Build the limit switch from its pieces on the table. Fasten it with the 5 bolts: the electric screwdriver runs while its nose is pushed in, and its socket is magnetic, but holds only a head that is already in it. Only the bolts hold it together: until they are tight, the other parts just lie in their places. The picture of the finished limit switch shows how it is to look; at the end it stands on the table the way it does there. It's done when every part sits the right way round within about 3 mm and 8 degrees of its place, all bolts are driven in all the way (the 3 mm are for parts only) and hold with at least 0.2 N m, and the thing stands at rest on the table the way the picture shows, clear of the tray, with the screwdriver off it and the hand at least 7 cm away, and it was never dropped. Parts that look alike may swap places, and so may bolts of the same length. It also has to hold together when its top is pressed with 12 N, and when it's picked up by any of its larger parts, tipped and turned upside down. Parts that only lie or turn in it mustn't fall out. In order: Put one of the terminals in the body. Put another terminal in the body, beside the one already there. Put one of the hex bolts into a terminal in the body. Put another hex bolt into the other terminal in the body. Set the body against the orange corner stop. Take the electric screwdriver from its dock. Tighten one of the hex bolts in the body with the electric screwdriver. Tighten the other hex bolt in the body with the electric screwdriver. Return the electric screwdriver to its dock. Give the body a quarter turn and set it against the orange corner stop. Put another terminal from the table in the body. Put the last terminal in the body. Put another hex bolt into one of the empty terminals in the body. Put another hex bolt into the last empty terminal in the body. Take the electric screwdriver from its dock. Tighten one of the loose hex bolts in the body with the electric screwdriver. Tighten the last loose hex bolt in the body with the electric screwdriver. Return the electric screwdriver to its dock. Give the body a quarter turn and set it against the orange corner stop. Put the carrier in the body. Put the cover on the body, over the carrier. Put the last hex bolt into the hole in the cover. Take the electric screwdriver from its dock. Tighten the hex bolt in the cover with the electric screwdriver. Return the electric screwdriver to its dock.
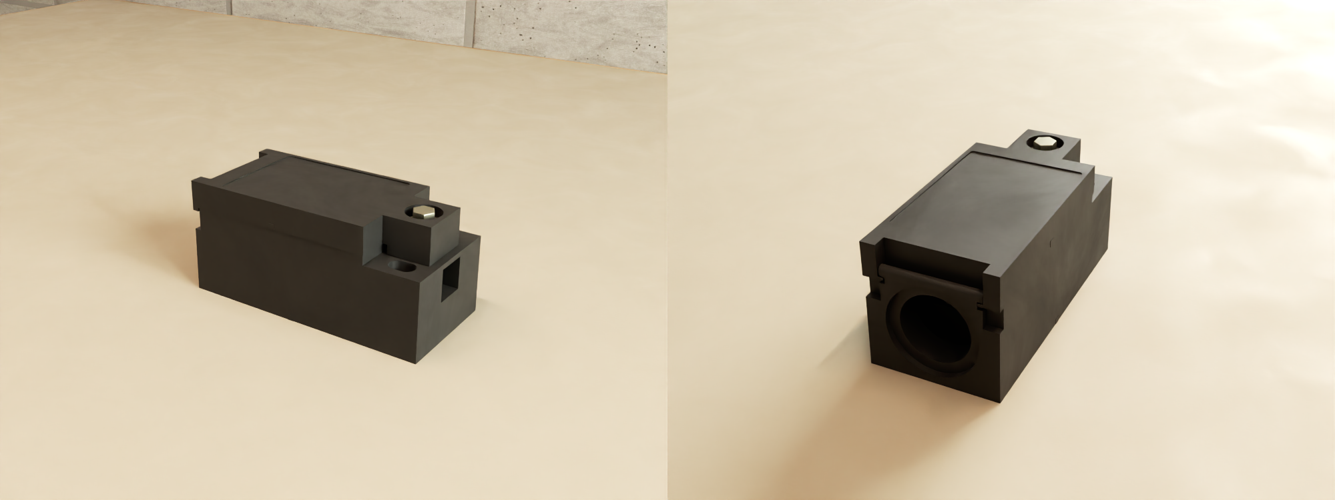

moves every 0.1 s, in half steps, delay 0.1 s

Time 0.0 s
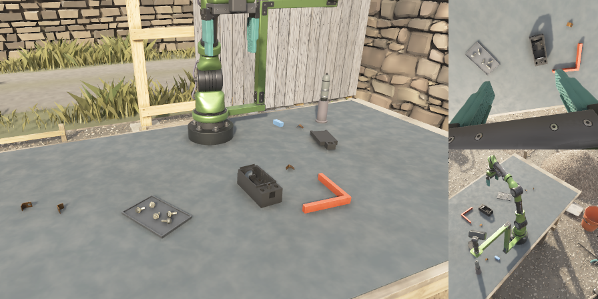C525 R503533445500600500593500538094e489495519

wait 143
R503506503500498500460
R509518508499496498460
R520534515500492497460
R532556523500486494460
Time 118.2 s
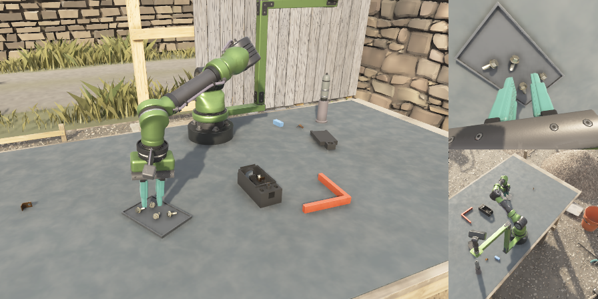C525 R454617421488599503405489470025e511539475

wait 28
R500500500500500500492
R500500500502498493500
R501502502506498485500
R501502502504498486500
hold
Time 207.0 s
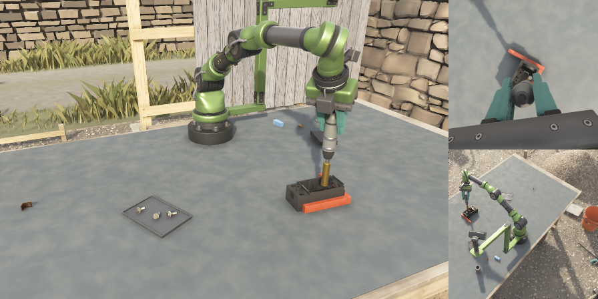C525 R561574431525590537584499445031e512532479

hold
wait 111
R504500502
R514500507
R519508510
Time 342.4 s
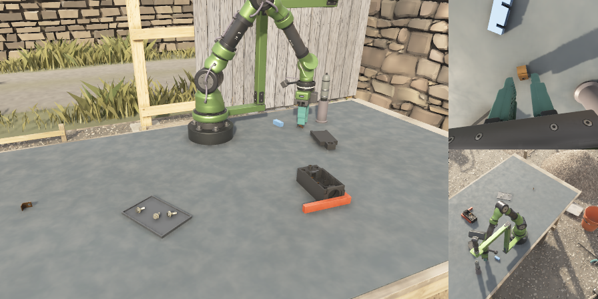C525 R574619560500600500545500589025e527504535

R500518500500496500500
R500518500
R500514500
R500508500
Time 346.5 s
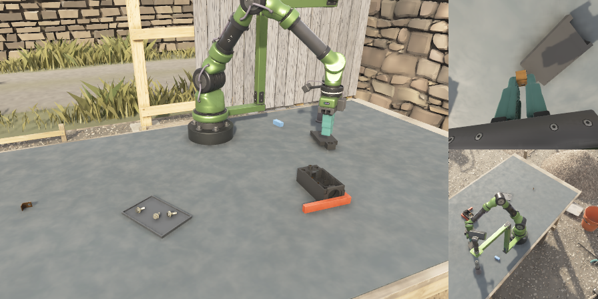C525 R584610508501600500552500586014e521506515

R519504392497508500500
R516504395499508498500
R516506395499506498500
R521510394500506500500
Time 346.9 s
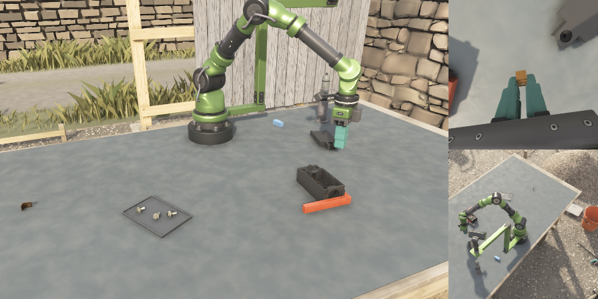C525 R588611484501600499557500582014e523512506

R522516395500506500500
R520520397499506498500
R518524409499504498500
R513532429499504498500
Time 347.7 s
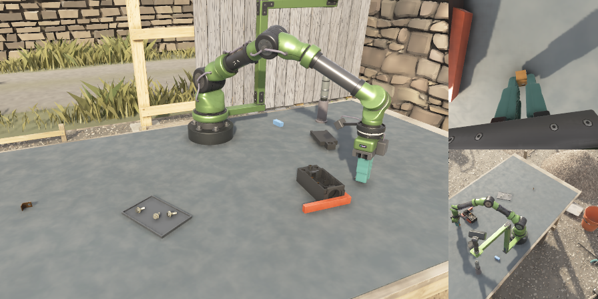C525 R594621453502600499561500579014e532533491

hold
hold
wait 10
R500502500
R500506500
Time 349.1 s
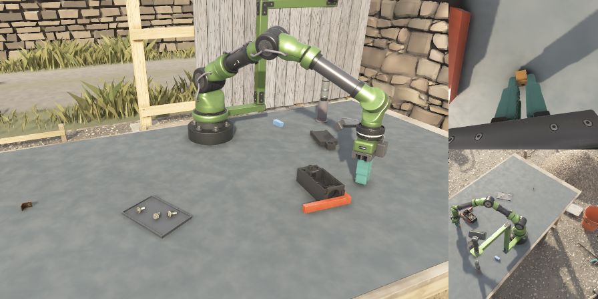C525 R594622453502600499561500579014e532534491

R498508501500500500514
R498506501500500500512
hold
hold
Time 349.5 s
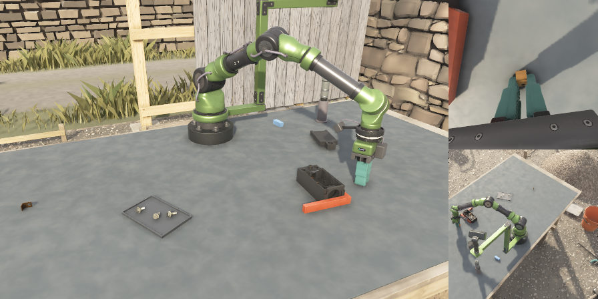C525 R594623454502600499561500579015e532534491

hold
hold
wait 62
R500498500
R502488499
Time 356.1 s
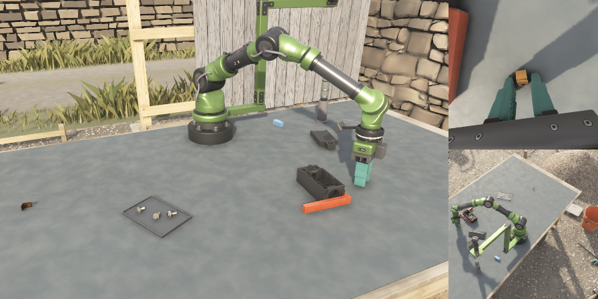C525 R594623454502600499561500579026e532534491

R503476500
R503468500496500495500
R500466503491500489503
R494472505483500480500e458442512
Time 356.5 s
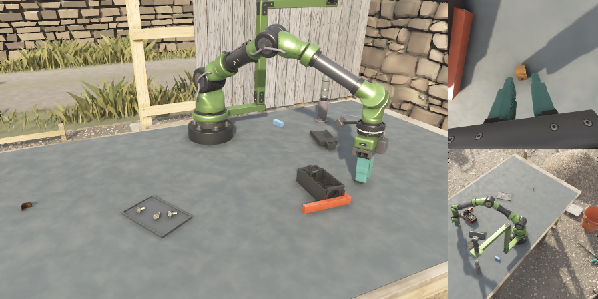C525 R594619454503600497561500579026e531531492

R488482510477502472500
R486494512478502471496
R488504510481500474500
R492512506486500483500
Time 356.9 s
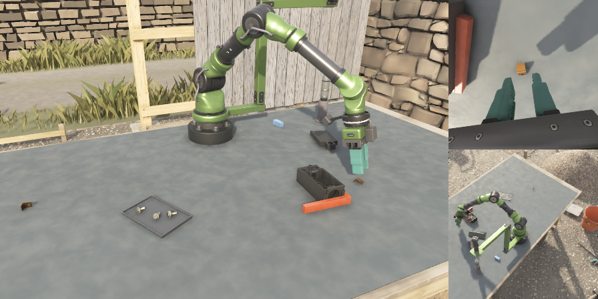C525 R592615455521596483562501579029e522519496

R495516504492500491500
hold
R500504500499500498500
hold
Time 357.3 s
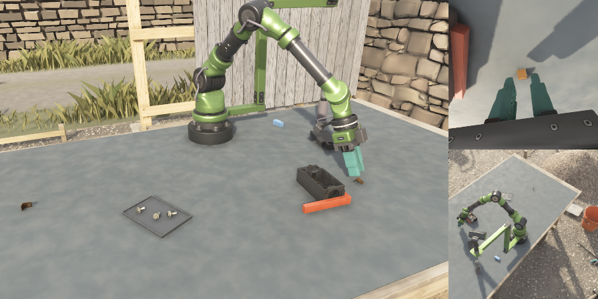C525 R591617456529593476562501579025e520516498

hold
hold
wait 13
R499504498
R500514497
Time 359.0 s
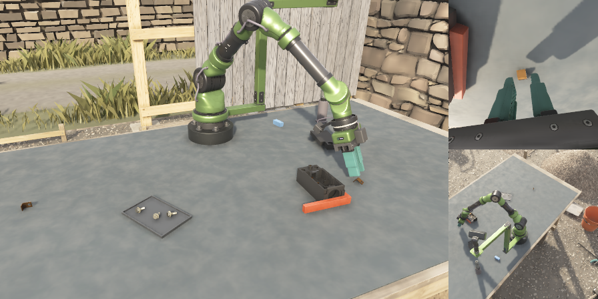C525 R591618456529593476562501579025e521516498

R500522497
R502522499
R500516500
R500508500
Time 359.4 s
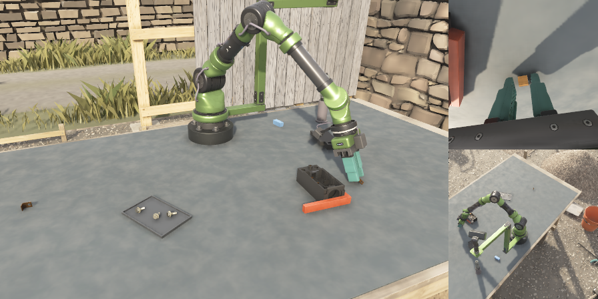C525 R591622456529593476562501579025e522518497

hold
hold
hold
R500500500500500500475
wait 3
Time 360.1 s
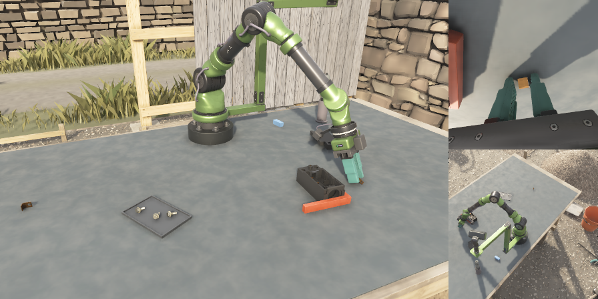C525 R591622456529593476562501579025e522518497

hold
hold
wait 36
R500492500497496503500
R502482499492492506500
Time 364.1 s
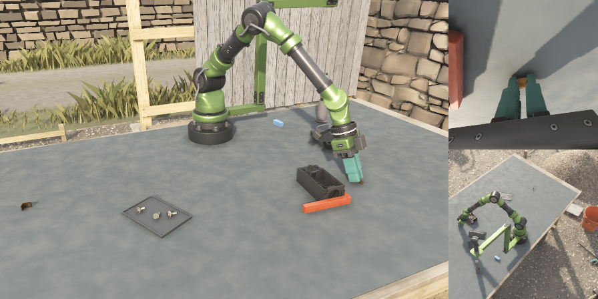C525 R591622456529593476562501579014e522518497

R500478500483478514500
R499482498471462524500
R496486498466454531500
R493488498464452535500
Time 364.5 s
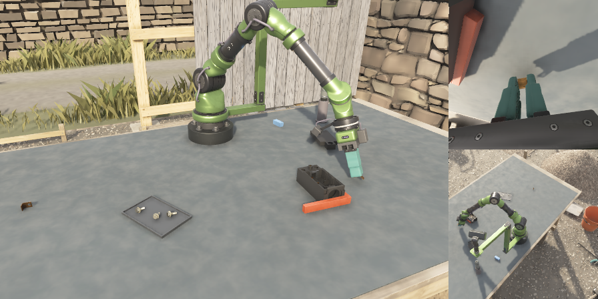C525 R591618456523591467542522588014e525516502

R492492496467452538500
R493492498468454540500
R493494498471454543500
R493494498472454544500
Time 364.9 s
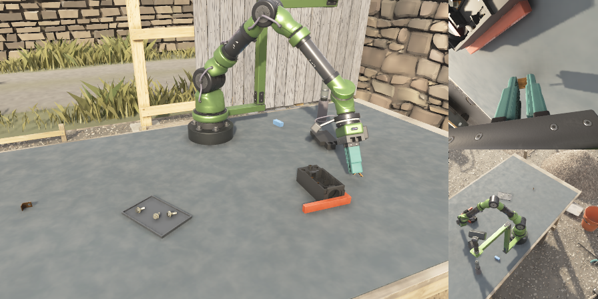C525 R589616455513587453506547588014e530515510

R492496496473456546500
R490496498473458549500
R492496496474460550500
R492496496478462552500
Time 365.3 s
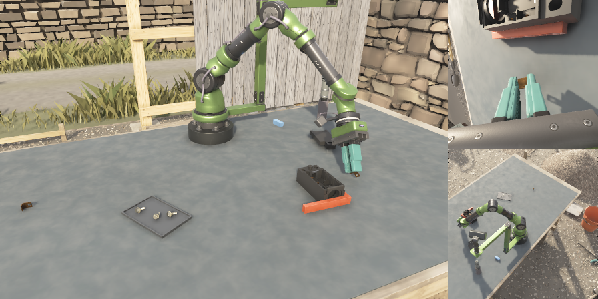C525 R587615454501577436454557568014e536517515

R491498495480464554500
R489498496479464556500
R489500496481466558500
R489502496484468558500
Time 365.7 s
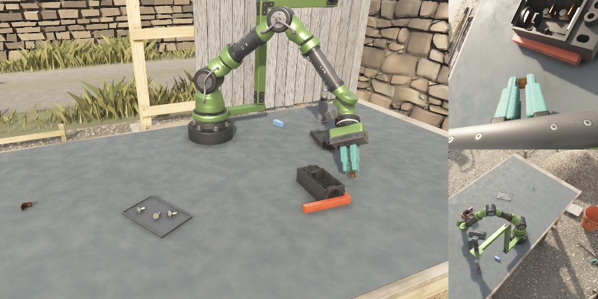C525 R585615453491564424418538542014e542521520

R492506496485474554500
R493510498489478549500
R496512498491484536500e519526505
R499514498494492521500
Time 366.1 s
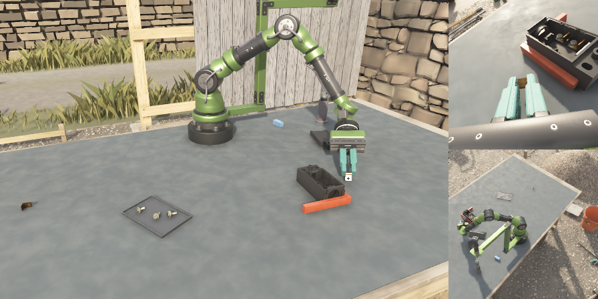C525 R584616453484553416403509524014e548527525

R500510500498496510500
R501504502500498503500
hold
hold
hold
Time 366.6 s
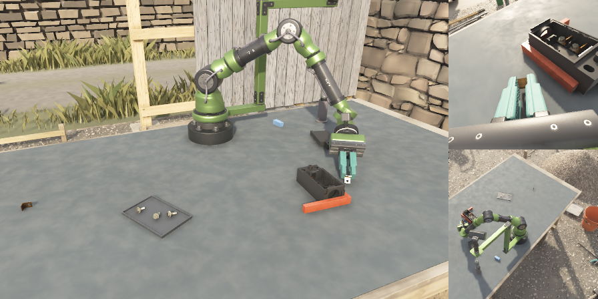C525 R584618453483549414402500520014e550530525

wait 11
R500500500500500500509
R500502500
R500504500
R500506500
R500506500
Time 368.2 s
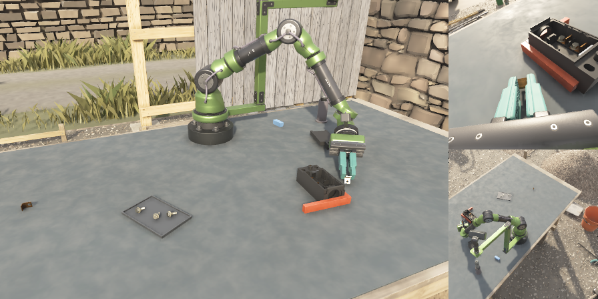C525 R584618453483549414402500520014e550530525

R500506503503500500500
R502506506507500499500
R502508509512500498500
R503510510513500497514
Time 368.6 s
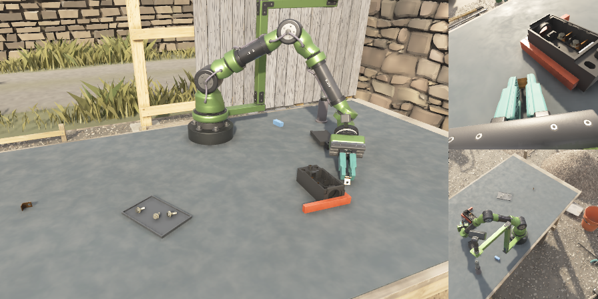C525 R584619453483551416402500520015e550530524

R502510506509500498511
hold
hold
R500502500
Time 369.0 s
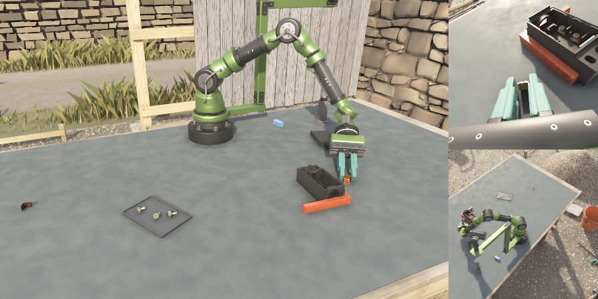C525 R584621455483555418402500520025e549529523

hold
hold
hold
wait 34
R500496500
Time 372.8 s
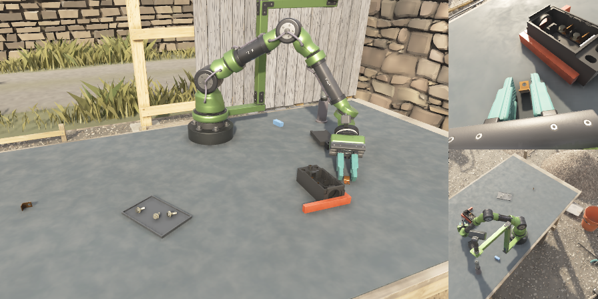C525 R584621455483555418402500520025e549529523

R500480500
R500468500505504493500
R500470500513516476500
R498476501519528460506
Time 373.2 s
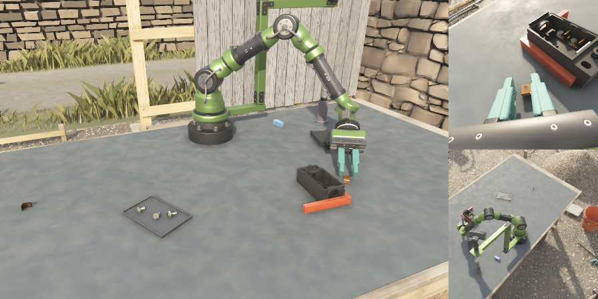C525 R584616455484558420403504523025e547526523

R498480501524536454500
R498484504527542451500
R497488505528546453500
R495494509529548457500
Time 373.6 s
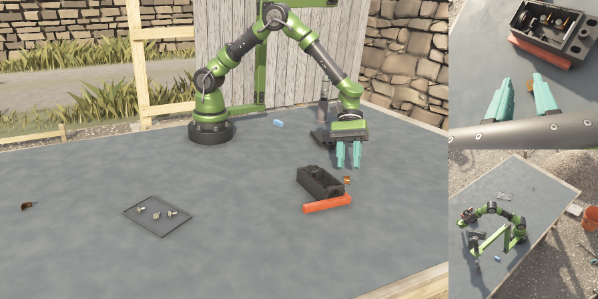C525 R584612455487577437419529552031e538519517

R495502509530550461500
R495508507532552463500
R497512503533554467500
R497514503534556472500
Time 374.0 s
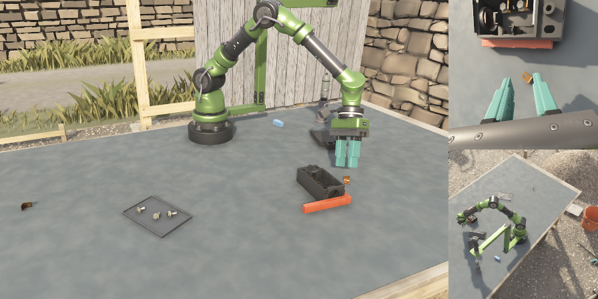C525 R583613457492592461455532584031e531516510

R497516503532558476500e479516453
R498516501533558480500
R498516501531552484500
R500516503527544488500
